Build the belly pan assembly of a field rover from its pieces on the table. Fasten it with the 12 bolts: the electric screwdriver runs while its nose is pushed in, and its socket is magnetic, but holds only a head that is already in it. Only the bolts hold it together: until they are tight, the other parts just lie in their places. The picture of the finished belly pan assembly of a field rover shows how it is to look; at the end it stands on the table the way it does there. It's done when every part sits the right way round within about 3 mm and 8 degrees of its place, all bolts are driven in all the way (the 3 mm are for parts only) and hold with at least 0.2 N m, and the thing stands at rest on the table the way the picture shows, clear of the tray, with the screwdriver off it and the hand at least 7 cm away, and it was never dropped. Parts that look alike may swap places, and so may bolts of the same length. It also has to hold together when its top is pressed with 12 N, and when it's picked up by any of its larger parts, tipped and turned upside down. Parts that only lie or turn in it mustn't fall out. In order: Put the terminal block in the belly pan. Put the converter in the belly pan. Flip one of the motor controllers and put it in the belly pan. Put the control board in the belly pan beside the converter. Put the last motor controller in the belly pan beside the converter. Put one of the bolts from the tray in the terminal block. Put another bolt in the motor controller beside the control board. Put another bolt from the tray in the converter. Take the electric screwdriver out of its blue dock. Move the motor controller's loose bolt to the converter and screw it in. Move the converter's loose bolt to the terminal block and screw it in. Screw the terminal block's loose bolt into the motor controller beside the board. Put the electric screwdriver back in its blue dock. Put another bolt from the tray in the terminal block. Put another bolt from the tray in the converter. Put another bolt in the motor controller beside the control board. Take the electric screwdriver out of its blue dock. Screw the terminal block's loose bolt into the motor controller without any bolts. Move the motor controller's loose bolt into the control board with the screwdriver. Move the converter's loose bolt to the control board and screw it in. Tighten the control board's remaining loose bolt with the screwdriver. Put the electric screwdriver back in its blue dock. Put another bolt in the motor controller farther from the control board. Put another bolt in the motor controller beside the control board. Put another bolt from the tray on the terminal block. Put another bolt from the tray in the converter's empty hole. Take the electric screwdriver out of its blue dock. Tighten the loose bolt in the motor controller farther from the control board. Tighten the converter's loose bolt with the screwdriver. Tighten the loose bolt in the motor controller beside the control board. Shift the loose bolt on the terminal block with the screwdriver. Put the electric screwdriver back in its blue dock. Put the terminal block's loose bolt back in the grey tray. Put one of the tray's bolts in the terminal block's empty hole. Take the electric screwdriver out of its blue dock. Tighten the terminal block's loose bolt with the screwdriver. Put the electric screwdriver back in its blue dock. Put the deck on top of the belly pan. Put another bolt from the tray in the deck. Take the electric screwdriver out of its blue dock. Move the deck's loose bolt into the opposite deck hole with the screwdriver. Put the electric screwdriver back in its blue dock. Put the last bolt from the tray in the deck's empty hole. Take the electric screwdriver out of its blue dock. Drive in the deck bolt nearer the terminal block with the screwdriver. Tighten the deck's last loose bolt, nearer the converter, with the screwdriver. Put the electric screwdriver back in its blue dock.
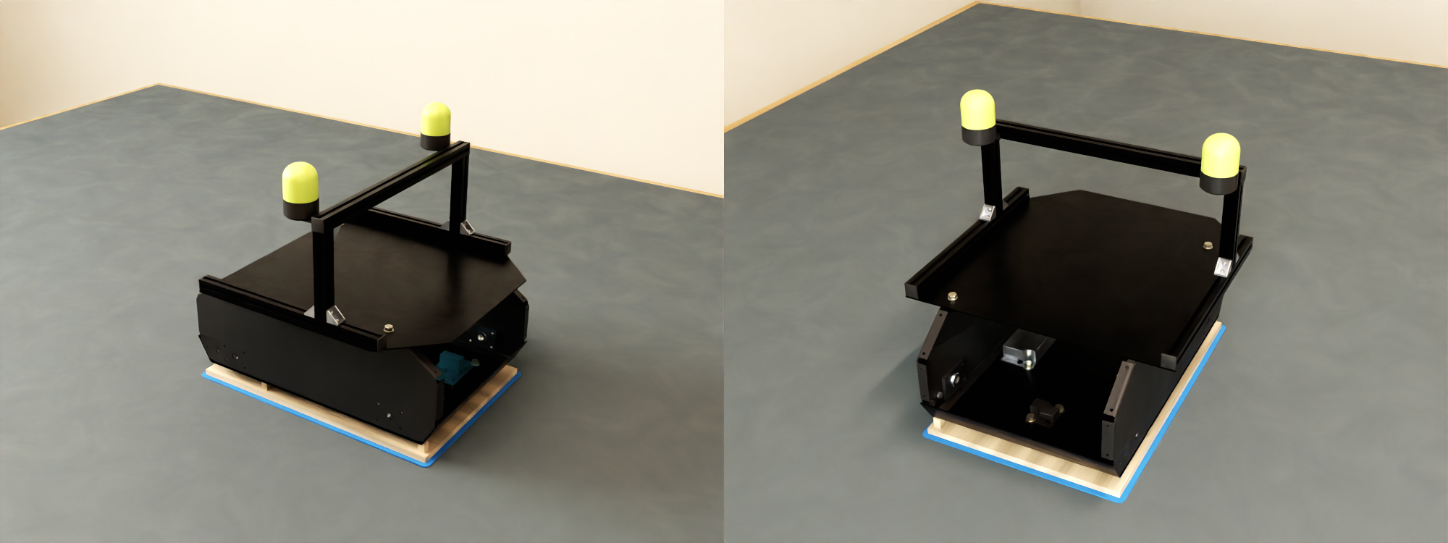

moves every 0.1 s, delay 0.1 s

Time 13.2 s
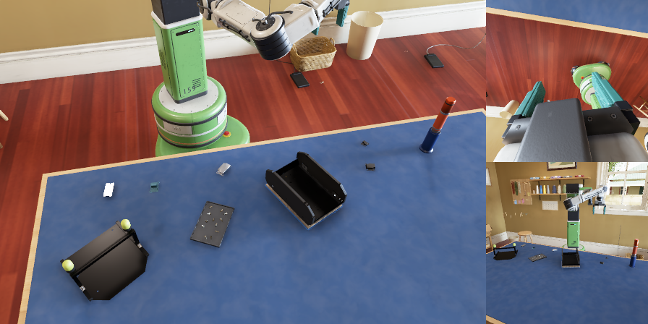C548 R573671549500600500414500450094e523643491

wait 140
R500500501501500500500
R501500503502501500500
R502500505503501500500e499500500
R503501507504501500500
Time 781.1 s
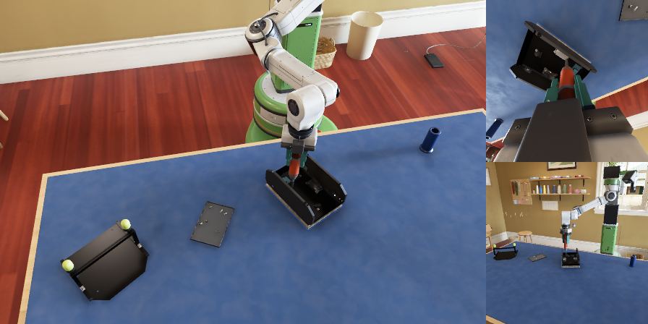C548 R543721446500600500401500516030e519666528

R500494500
R501493500
R500491499
R500490498500500501500
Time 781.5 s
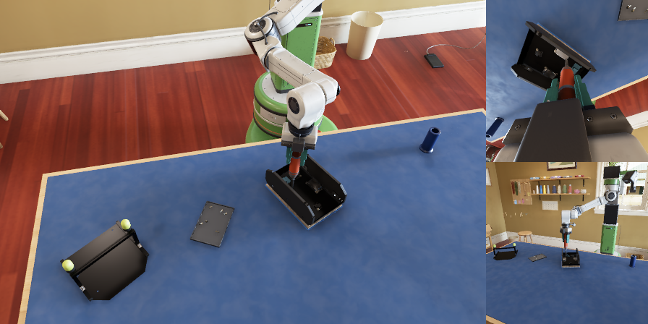C548 R543719446500600500401500516030e519665528

R500492497
R500494497
R499496498
hold
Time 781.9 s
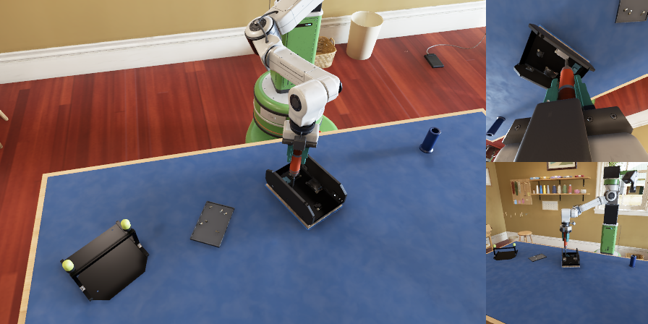C548 R543716444499600500401499516030e519664527

hold
hold
hold
hold
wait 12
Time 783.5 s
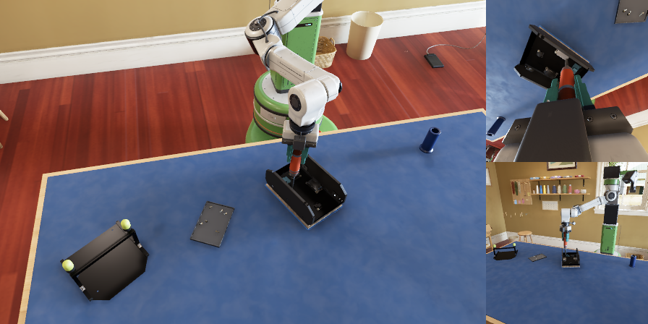C548 R543716444499600500401499516030e519664527

hold
hold
hold
hold
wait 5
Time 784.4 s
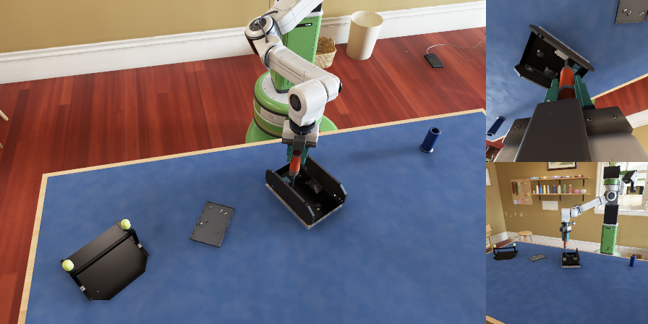C548 R543716444499600500401499516030e519664527

hold
hold
hold
hold
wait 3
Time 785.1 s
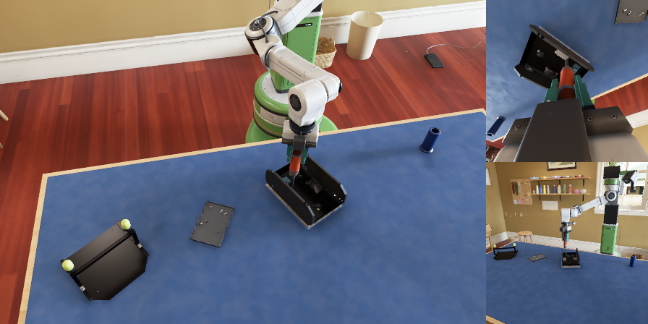C548 R543716444499600500401499516030e519664527

hold
hold
hold
hold
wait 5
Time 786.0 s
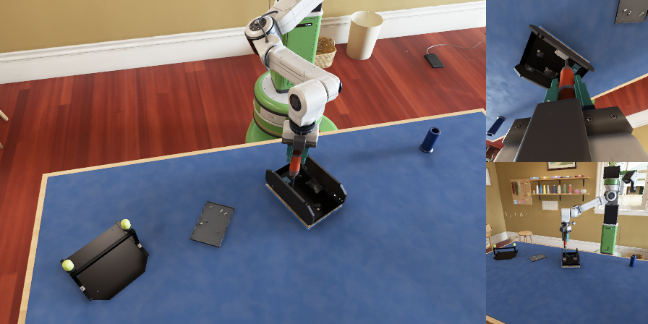C548 R543716444499600500401499516030e519664527

hold
hold
hold
hold
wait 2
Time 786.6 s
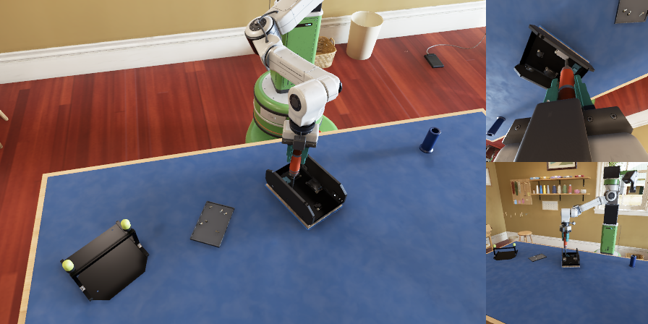C548 R543716444499600500401499516030e519664527

hold
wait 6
R501498501
R501498511
R502498526500500499500
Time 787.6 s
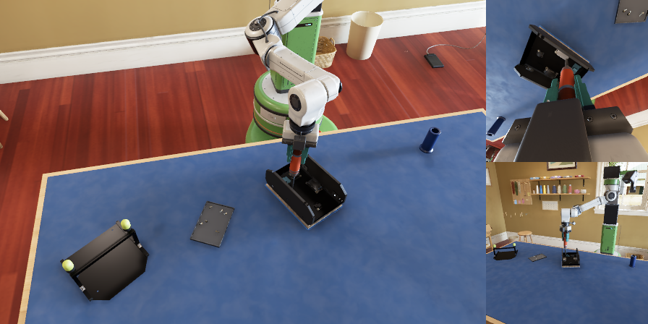C548 R543716444499600500401499516030e519664527

R502499532e487509526
R502500529
R502500519
R501499509
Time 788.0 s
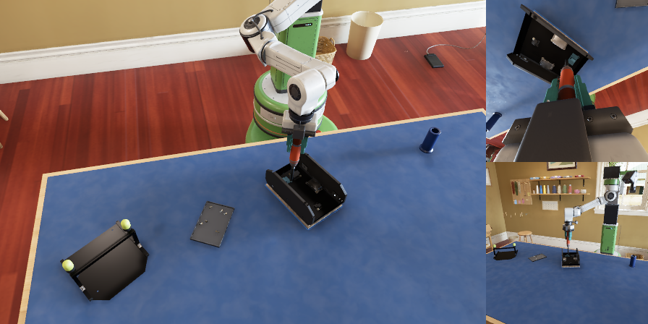C548 R544716457500600499401500516030e514668538

hold
hold
hold
hold
hold
